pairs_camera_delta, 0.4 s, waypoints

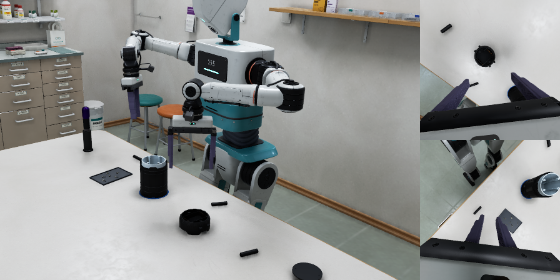R -319 -106 1908, 5 96 27, -18 27 -94, 35. L -63 82 1500, -4 94 35, -100 -3 -6, 123. Base. Camera 805, 4 -94 -35

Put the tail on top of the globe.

R: position x=-11 y=+88 z=+76 rotation rx=-1.2 ry=+21.4 rz=+2.9 grip=+3 | L: position x=+11 y=+104 z=-9 rotation rx=+1.0 ry=-25.0 rz=-9.0 grip=+1 | base forward=+0 left=+0 turn_left=+0.0
